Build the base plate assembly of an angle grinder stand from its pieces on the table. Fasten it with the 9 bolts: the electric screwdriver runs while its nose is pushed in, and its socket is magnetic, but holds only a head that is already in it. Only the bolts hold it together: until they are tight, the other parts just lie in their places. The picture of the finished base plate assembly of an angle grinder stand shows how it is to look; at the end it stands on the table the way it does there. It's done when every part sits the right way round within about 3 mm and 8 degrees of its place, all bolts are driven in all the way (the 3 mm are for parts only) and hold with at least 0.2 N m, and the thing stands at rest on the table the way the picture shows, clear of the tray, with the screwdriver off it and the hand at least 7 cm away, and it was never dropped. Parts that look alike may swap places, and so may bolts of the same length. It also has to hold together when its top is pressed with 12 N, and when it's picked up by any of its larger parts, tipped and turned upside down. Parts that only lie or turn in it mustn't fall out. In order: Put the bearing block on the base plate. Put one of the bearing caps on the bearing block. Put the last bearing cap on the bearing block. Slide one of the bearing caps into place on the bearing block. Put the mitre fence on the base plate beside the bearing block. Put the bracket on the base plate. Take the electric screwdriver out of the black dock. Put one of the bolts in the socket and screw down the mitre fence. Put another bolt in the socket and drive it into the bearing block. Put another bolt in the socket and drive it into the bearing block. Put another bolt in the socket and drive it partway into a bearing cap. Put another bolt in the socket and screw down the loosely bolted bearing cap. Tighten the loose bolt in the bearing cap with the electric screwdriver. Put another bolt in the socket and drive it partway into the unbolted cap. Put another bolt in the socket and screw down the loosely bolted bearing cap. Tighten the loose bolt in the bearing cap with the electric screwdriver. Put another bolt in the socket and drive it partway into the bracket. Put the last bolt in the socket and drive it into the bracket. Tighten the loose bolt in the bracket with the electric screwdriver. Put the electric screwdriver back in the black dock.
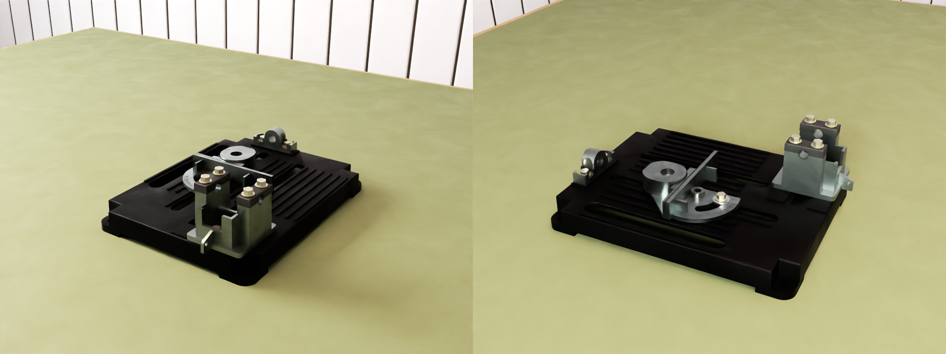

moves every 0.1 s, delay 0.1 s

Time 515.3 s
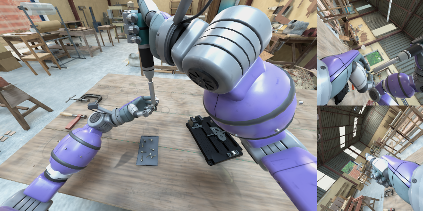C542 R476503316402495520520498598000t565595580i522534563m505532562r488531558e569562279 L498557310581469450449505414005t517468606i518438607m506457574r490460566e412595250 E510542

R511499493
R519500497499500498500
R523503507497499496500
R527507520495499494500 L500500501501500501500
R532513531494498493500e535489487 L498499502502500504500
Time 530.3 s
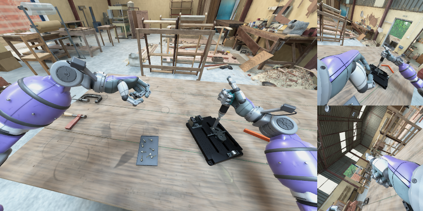C542 R558562339403486519520497598000t565595580i522534563m505532561r488531558e592589235 L490555320570557457446504416005t517468606i518438607m506457574r490460566e393561274 E510542

R500502499
R500502499
hold
R500501500
R500501500
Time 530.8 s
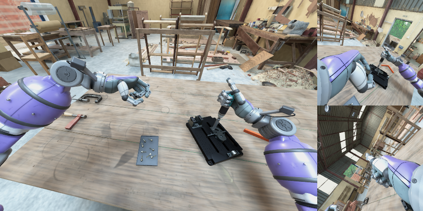C542 R558563339403486519520497598000t565595580i522534563m505532561r488531558e592589234 L490555320570557457446504416005t517468606i518438607m506457574r490460566e393561274 E510542

R500501500
hold
R500501500
hold
hold
R500500500
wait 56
R501498500
R501497500
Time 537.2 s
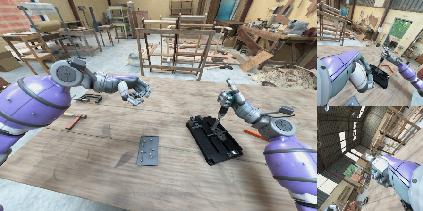C542 R558563339403487519520497598000t565595580i522534563m505532561r488531558e592589234 L490555320570557457446504416005t517468606i518438607m506457574r490460566e393561274 E510542

hold
R500498500
R500499500
R500501500
hold
R500501500
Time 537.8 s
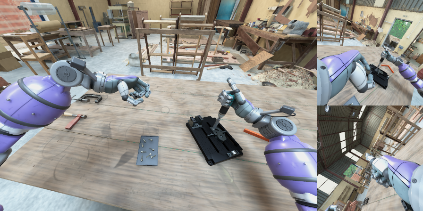C542 R559563339403486519520497598000t565595580i522534563m505532561r488531558e592589235 L490555320570557457446504416005t517468606i518438607m506457574r490460566e393561274 E510542

R499501500
hold
hold
R500501500
hold
R500500500
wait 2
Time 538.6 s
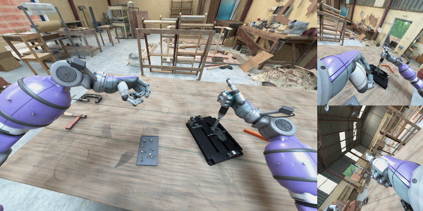C542 R558563339403487519519497598000t565595580i522534563m505532561r488531558e592589235 L490555320570557457446504416005t517468606i518438607m506457574r490460566e393561274 E510542

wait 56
R500498500
R500497500
hold
hold
R500500500
hold
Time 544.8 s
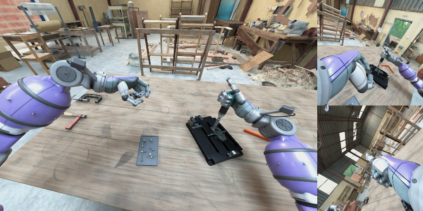C542 R558563339403486519520497598000t565595580i522534563m505532561r488531558e592589235 L490555320570557457446504416005t517468606i518438607m506457574r490460566e393561274 E510542

hold
R500500500
R500501501
hold
hold
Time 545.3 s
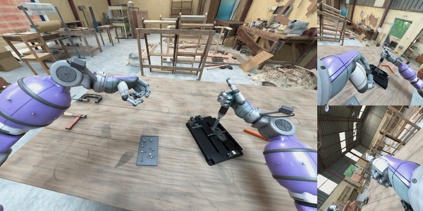C542 R558563339403486519520497598000t565595580i522534563m505532561r488531558e592589235 L490555320570557457446504416005t517468606i518438607m506457574r490460566e393561274 E510542

R500500500
R500501500
hold
hold
R500501499
hold
R500501500
R500500500
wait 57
R500502500
R500503500
R500504500
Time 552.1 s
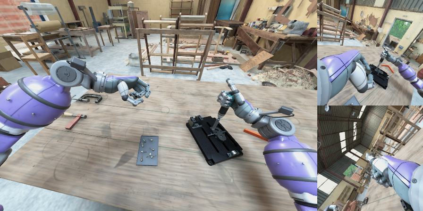C542 R558564339403487519520497598000t565595580i522534563m505532561r488531558e592590235 L490555320570557457446504416005t517468606i518438607m506457574r490460566e393561274 E510542

R500504501
R500504501
R500504500
R500505500
hold
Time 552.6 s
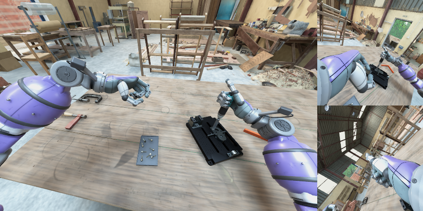C542 R558564339403487519520497598000t565595580i522535563m505532561r488531558e591590235 L490555320570557457446504416005t517468606i518438607m506457574r490460566e393561274 E510542

hold
R501504500
hold
R501505501
hold
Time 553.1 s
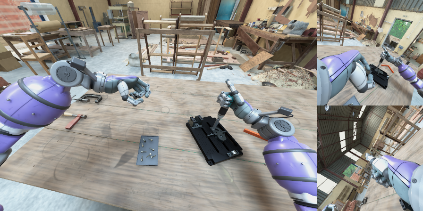C542 R558565339403488519520497598000t565595580i522534563m505532561r488531558e591590235 L490555320570557457446504416005t517468606i518438607m506457574r490460566e393561274 E510542

hold
R500504500
hold
R500505500
hold
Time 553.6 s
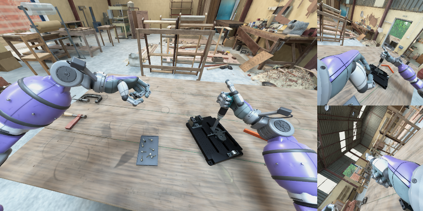C542 R558565339403488519520497598000t565595580i522534563m505532561r488531558e591590235 L490555320570557457446504416005t517468606i518438607m506457574r490460566e393561274 E510542

hold
hold
R501505501
hold
hold
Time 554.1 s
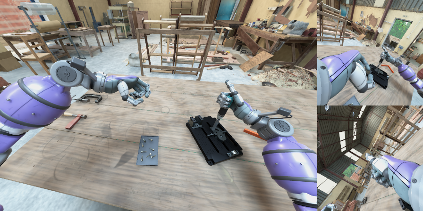C542 R559566339403488519520497598000t565595580i522535563m505532561r488531558e591590235 L490555320570557457446504416005t517468606i518438607m506457574r490460566e393561274 E510542

R500504500
hold
R500505500
hold
hold
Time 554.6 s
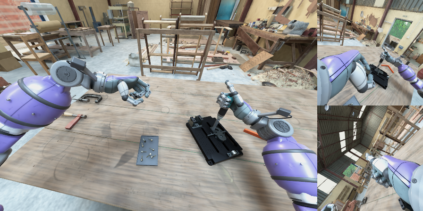C542 R558566339403488519520497598000t565595580i522534563m505532561r488531558e591590235 L490555320570557457446504416005t517468606i518438607m506457574r490460566e393561274 E510542

hold
R500505501
hold
hold
hold
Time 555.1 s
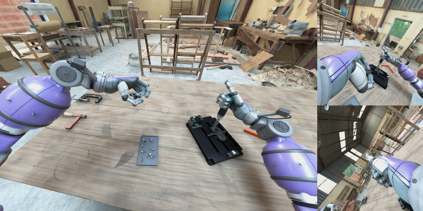C542 R558566339403488519520497598000t565595580i522535563m505532561r488531558e591590235 L490555320570557457446504416005t517468606i518438607m506457574r490460566e393561274 E510542

R501505500
hold
hold
Rm500505496r500502497
hold
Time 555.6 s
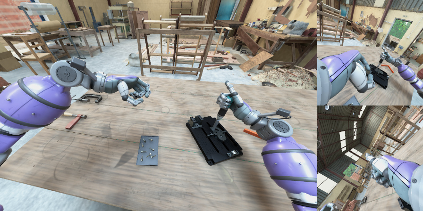C542 R559566339402488519519496598000t565595580i522534563m505531561r488530558e591590235 L490555320570557457446504416005t517468606i518438607m506457574r490460566e393561274 E510542

hold
hold
Re462520511
hold
hold
R500505500
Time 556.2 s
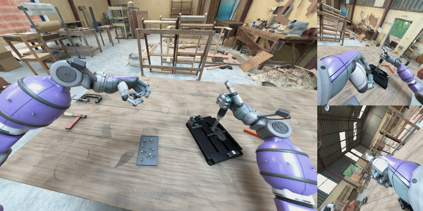C542 R558566339403487519520496598000t565595580i522534563m505531560r488530557e581595238 L490556320570557457446504416005t517468606i518438607m506457574r490460566e393561274 E510542

hold
hold
R500505501
hold
hold
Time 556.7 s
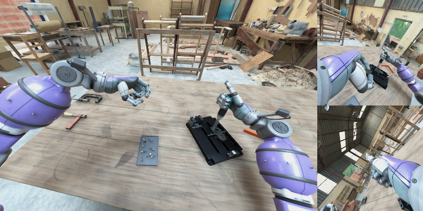C542 R559567339403488519520496598000t565595580i522534563m505531561r488530557e582595238 L490556320570557457446504416005t517468606i518438607m506457574r490460566e393561274 E510542

R500505500
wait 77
R500504500 L500503500501500501500t500499500
R500500500 L500509499503501504500t500497499i500503499m500500499r500500499
R500494501 L500517499505502508500t501494498i501506498m500500497r500500497
R500488501 L500528499507502511500t501490496i502509496m500500497
R498483499499497500500 L500537498509503514500t501491496i501508496m500500497r500500497
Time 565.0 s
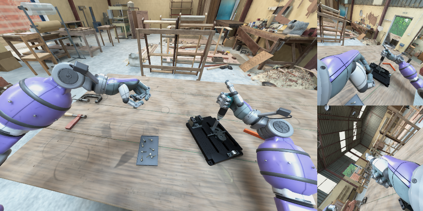C542 R558565339403488519520497598000t565595580i522534563m505531560r488530557e582595238 L490560320566563458444504417001t518465605i518441607m506457573r490459564e393561274 E510542

R491480496497492497500 L499542495511503515500t499504502i499496502m500500502r500500503
R481479492494489495500 L499546494511503515500
R470476490493489493500 L498547495510503515500
R461472490494491492500 L498549496509503514500m500499501r500500501
R457470491495495492500 L499550497509503513500i500499501
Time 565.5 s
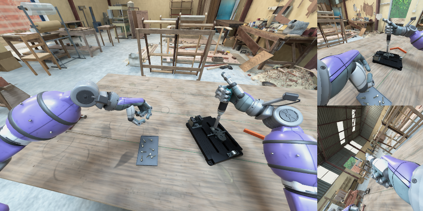C542 R550555336400494506506504600000t565596580i522534563m505531560r488530557e588589241 L488583318544584469439503421001t517465606i518441607m506457573r490460566e392564272 E510542

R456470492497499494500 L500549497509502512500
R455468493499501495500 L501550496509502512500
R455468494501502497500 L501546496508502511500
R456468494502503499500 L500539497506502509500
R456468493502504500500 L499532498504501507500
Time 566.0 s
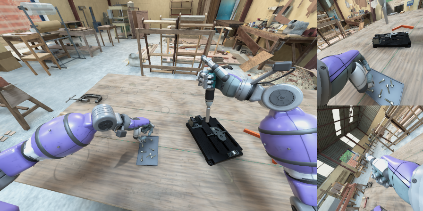C542 R526539332400503504504507600000t565596580i522534563m505531560r488530557e591583250 L487611317522596482435501424002t517466606i518440608m507456574r490460566e396572269 E510542

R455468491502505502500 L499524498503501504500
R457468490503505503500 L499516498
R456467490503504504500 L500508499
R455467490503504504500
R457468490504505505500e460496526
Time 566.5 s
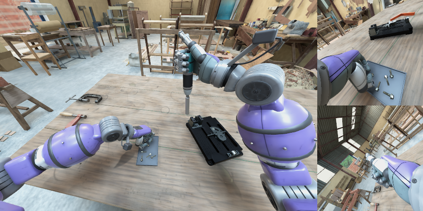C542 R503521328401499511511503599000t565596580i522534563m505531560r488530557e579581263 L487622316516598486433500426002t517466606i518440608m507456574r490460566e398576267 E510542

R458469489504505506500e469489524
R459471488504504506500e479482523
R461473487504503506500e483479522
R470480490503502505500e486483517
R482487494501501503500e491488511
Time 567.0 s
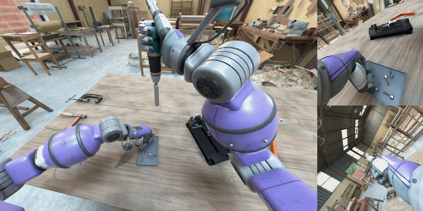C542 R480506319403486518519497598000t565596580i522534562m505531560r488530557e563575273 L487623312516598486433500425002t517466606i518440608m507456574r490460566e398577263 E510542

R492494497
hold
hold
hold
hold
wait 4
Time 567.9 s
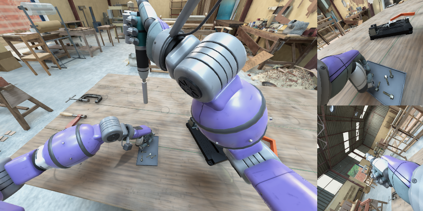C542 R475502317403483519520496598000t565596580i522535562m505531560r488530557e560572276 L487623312516598486433500425002t517466606i518440608m507456574r490460566e398577263 E510542

hold
hold
hold
hold
hold
R500499500
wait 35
L500500499500498501500
L500500496500495501500
L500500493500491500500t501501501
L500500490500486500500
L500501488500483500500t500501500
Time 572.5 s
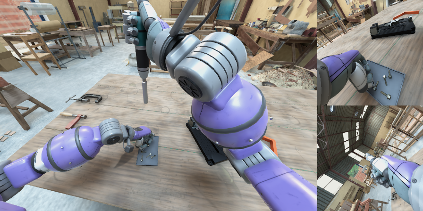C542 R475502317403483519520496598000t565596580i522535562m505531560r488530557e560572276 L487623311516598487439500421003t517466606i518440608m507456574r490460566e398578261 E510542

L500502487500482500500e503512486
L500501487500482500500
L501501486500482501500
L501501486500482501500i500499500
L501502488500483501500
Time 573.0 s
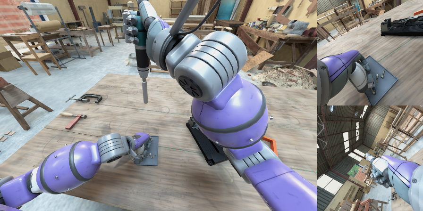C542 R475501321403483519520497598000t565596580i522535562m505531560r488530557e560571279 L487623308520598493468499405004t517467606i518440608m507456574r490460566e400584257 E510542

L500502490500484500500
L500502491500488500500
L500504494500492500500
L501507498
L501508499500499501500
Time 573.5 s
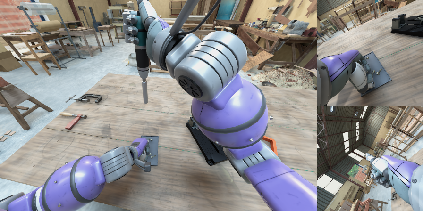C542 R475501321403483519520496598000t565596580i522535562m505531560r488530557e560571279 L487624303521598498493500400004t517467606i518439608m506456574r490460566e406591250 E510542

L500505500
hold
hold
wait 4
L500501501
hold
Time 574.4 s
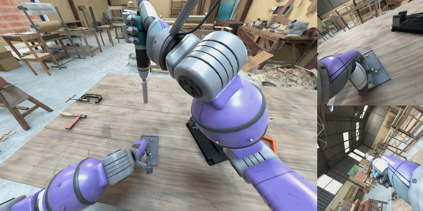C542 R475501321403483519520496598000t565596580i522535562m505531560r488530557e560571279 L487626303520598498494500400004t517467606i518439608m506456574r490460566e407592249 E510542

L501501500
L501501500
L500502500
L500502500
L500502500
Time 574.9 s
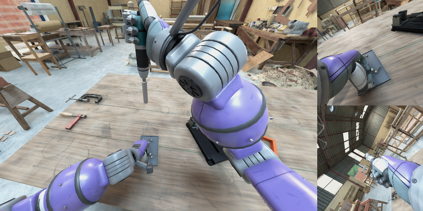C542 R475501321403483519520496598000t565596580i522535562m505531560r488530557e560571279 L487627303520598498494500400004t517467606i518439608m506456574r490460566e407592249 E510542

L500502499
L500502499
L500502500
L500500500t500501500
Li499500500
hold
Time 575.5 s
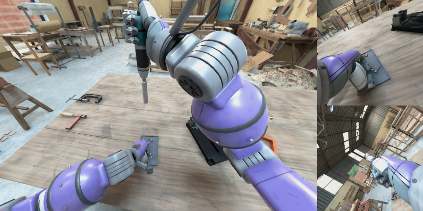C542 R475501321403483519520496598000t565596580i522535562m505531560r488530557e560571279 L487628303520598498494500400004t517467606i518439608m506456574r490460566e407592249 E510542

hold
hold
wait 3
Lt500496500i500503500
Lt500498499i500502499
Lt501496498i501504498m500500498r500500498
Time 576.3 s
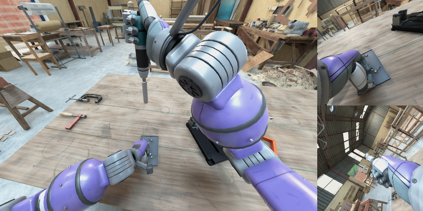C542 R475501321403483519520496598000t565596580i522535562m505531560r488530557e560571279 L487627303520598498494500400002t517466606i518440608m507456574r490460566e407592249 E510542

Lt501495497i501505497m500500497r500500497
Lm500500497r500500497
Lt500497499i500503499m500500497r500500497
Lt500498500i500502500m500500497r500500497
Lt500498500i500503500m500500497r500500497
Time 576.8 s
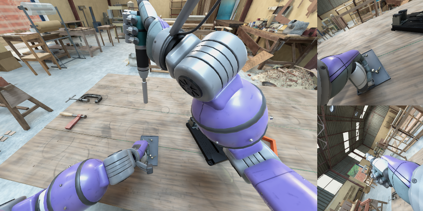C542 R475501321403483519520496598000t565596580i522535562m505531560r488530557e560571279 L487627303520598498494500400000t518461604i519445605m507456570r490460562e407592249 E510542

Lt500497499m500500497r500499497
Lt500496499i501504499m500500497r500499497
Lm500500497r500499497
Lt500496499i501504498m500500497
Lt500496498i500505497m500499498r500499498
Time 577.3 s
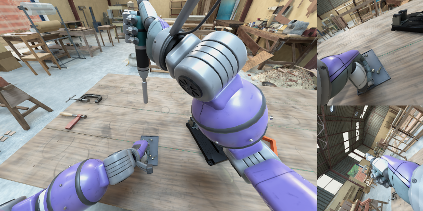C542 R475501321403483519520496598000t565596580i522535562m505531560r488530557e560571279 L487627303520598498494500400000t518460605i519445607m507456565r490458557e407592249 E510542

Lm500499498
Lr500499499
hold
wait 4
L500499500t500496499i501505498
L500496500t500497499i501504498
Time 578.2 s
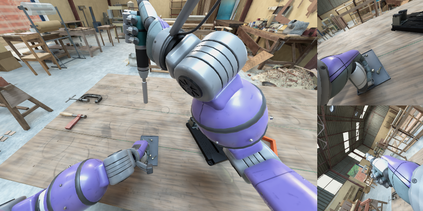C542 R475501321403483519520496598000t565596580i522535562m505531560r488530557e560571279 L487627303520598498494500400000t518460605i519445607m507455562r490457556e407592249 E510542

L500493500
L500490500
L500488500
L500487500
L500489499
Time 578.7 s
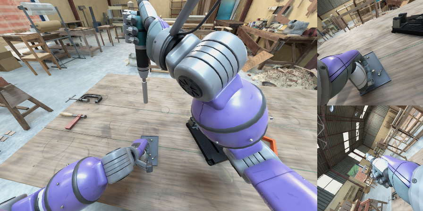C542 R475501321403483519520496598000t565596580i522535562m505531560r488530557e560571279 L487623303520598498494500400000t518460605i519446607m507455562r490457556e407592250 E510542

L500494499
hold
Lm500500501
Lr500500501
hold
Lt501498499
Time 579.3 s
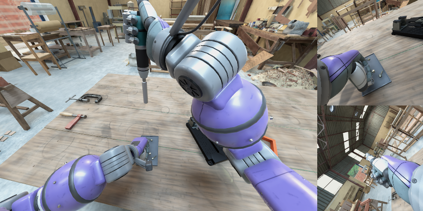C542 R475501321403483519520496598000t565596580i522535562m505531560r488530557e560571279 L487620303520598498494499400000t518460605i519446607m507455563r490457556e407592251 E510542

hold
hold
hold
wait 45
Lt500498500
hold
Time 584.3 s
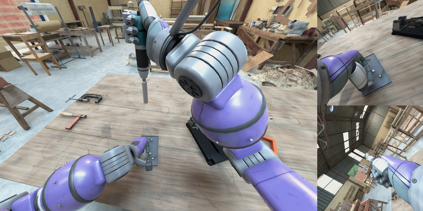C542 R475501321403483519520496598000t565596580i522535562m505531560r488530557e560571279 L487620303520598498494500400000t518461605i519446607m507455563r490457556e407592251 E510542

Lt500497499
hold
hold
hold
hold
hold
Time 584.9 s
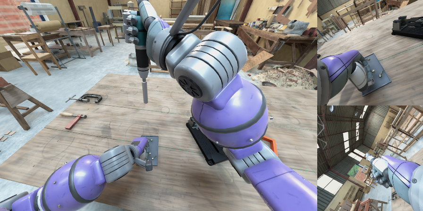C542 R475501321403483519520496598000t565596580i522535562m505531560r488530557e560571279 L487620303520598498494500400000t518461606i519446607m507455563r490457556e407592251 E510542

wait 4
L501498506500501497500
L502496515499502493500
L502493523497502489500
L503491529496503485500
L503490531496503483500
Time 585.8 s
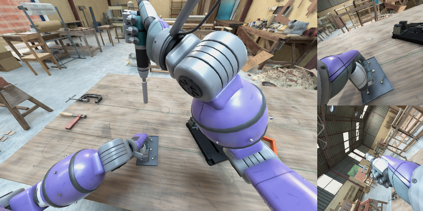C542 R475501321403483519520496598000t565596580i522535562m505531560r488530557e560571279 L488619309529596496491498400000t518461606i519446607m507455563r490457556e405590253 E510542

L502489532496503482500e490487512
L502488530496503482500
L502486528496503481500
L503484524496503481500
L503484521496503482500
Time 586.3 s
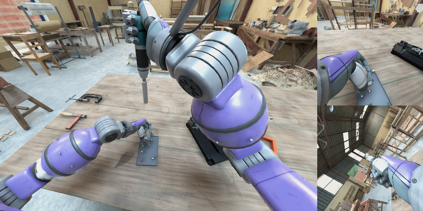C542 R475501321403483519520497598000t565596580i522535562m505531560r488530557e560571279 L491612324557581485484494402000t518461606i519446607m507455563r490457556e401584259 E510542

L502484518496503482500
L501484515496503482500
L501484511496503482500
L501483508496503481500
L500484505496503481500
